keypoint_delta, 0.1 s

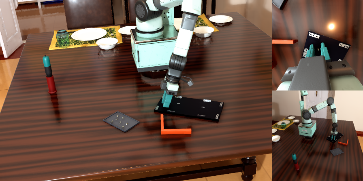R 85 918 1498, -28 96 -4, -13 0 99, 24. Camera 947, -3 49 87, 100 6 0

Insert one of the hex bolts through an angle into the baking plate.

R477492497549509507549509507
